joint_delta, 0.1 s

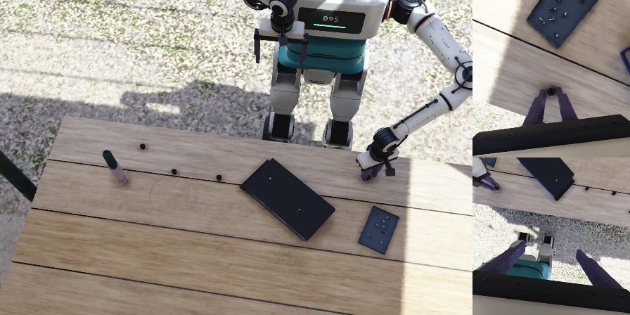R joints -20 143 59 127 -37 78 -112, 267 -144 356, 0 0 -100, 0 -100 0, 128. L joints 87 41 -110 95 86 -68 -94, 471 211 29, 0 0 -100, 51 -86 0, 28. Torso joints 359. Base. Camera 1278 -70 1661, -44 -11 -89, -16 99 -4

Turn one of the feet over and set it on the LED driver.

L493499498496494506499500
